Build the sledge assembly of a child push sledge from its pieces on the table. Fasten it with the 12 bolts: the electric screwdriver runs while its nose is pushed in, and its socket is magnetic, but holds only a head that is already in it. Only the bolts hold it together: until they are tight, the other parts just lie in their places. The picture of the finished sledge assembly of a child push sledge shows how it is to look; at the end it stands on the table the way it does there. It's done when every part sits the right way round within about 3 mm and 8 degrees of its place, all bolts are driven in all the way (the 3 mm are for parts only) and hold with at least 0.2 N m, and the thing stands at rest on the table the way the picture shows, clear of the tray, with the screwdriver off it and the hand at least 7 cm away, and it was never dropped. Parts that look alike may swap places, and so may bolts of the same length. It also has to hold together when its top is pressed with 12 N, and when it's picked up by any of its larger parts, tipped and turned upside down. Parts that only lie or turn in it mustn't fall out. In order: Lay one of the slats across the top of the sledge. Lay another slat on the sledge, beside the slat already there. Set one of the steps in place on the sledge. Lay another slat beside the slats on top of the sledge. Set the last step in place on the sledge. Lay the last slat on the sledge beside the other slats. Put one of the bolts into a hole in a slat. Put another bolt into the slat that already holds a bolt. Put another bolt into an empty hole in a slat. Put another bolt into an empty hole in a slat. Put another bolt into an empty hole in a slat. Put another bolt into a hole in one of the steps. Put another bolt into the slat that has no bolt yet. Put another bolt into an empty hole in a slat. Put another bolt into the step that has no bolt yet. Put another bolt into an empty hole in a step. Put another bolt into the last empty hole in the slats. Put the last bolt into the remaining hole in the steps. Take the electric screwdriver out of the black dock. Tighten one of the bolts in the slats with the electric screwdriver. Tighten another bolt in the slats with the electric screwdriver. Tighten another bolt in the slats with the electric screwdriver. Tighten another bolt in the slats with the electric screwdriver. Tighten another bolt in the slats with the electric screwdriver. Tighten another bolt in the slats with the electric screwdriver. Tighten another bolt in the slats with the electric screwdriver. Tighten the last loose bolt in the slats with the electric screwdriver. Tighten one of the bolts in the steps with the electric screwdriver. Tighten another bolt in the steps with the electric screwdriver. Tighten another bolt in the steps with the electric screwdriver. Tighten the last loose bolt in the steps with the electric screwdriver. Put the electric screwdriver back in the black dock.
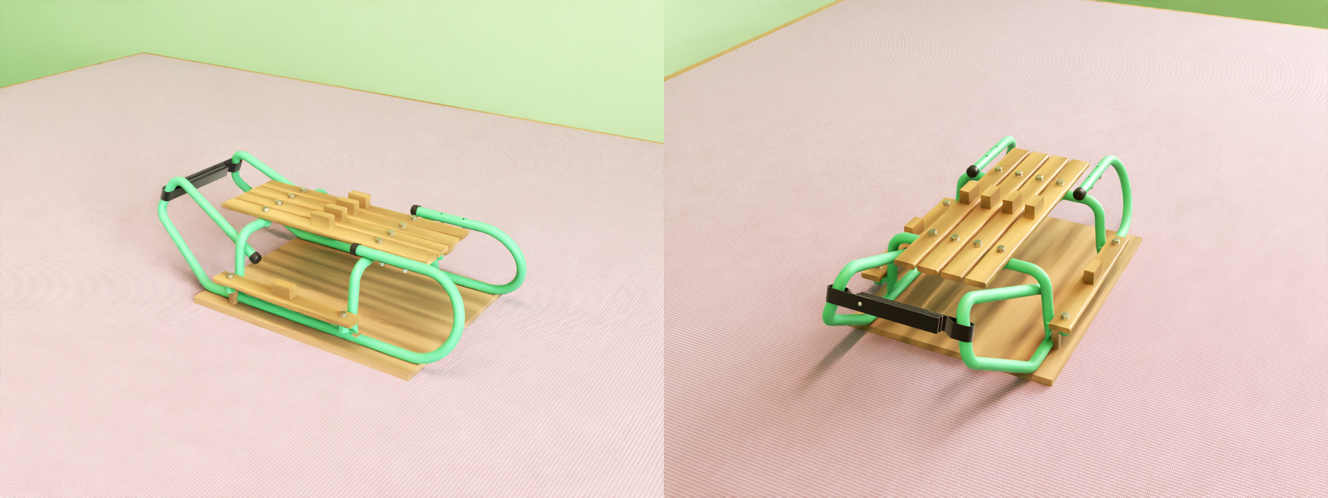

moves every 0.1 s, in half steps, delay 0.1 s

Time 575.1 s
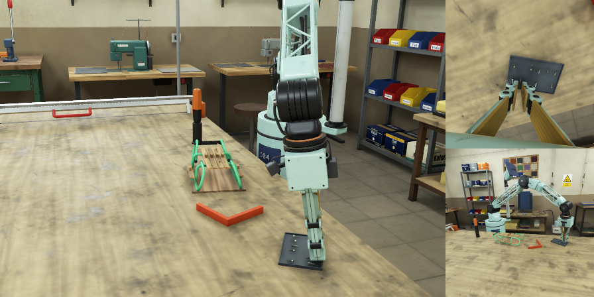C518 R553629477514599499519499598011e552489582

hold
R500504500
hold
hold
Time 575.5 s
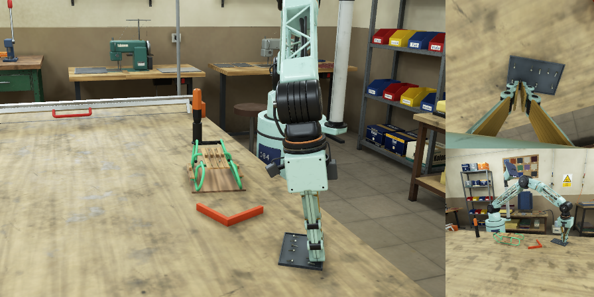C518 R554629477514599499519499598006e552489582

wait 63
R500500500
R499486501
R495468509498500496500
R482454532497498489500
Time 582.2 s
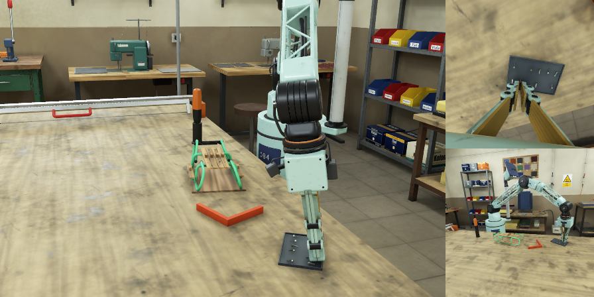C518 R553629477514599499519499598006e552488582

R469456556498496482500
R457466575497496473500
R451478588497496468500
R446484594498494466500
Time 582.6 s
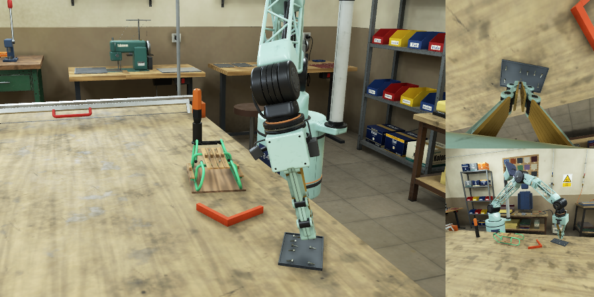C518 R548620487524597495517500599006e544476591

R444482595498494466500
R447486595498494466500
R449488596498492466500
R447490595500492467500
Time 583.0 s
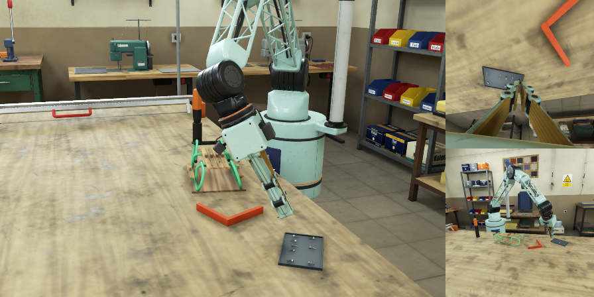C518 R535616510549587491514502599006e522468604

R447490595500492467500
R447490595500492467500
R447490595501492466500
R447488595501490466500
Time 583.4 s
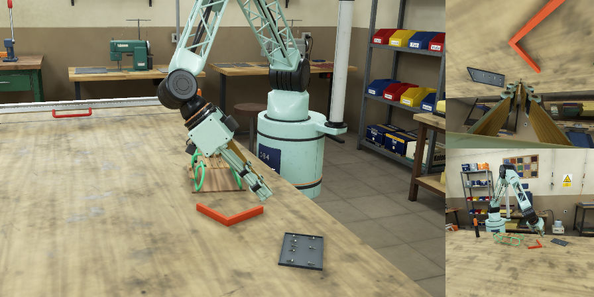C518 R524614531567574491510503599006e504469612

R446486594498490466500
R446486594498492466500
R446486594499492465500
R445486591501490466500
